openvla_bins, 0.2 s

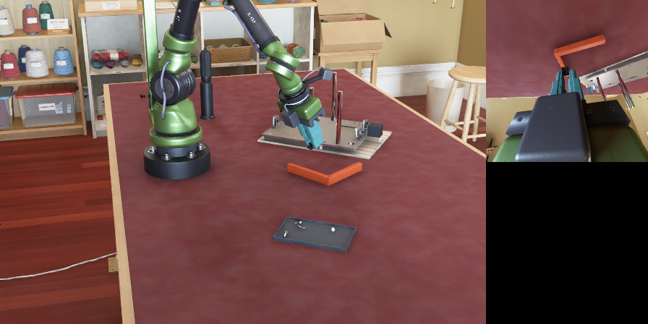R 164 -52 1481, 37 70 61, -63 -30 72, 12. Camera 617, -1 -93 -37

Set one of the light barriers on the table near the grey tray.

102 154 124 112 107 130 17
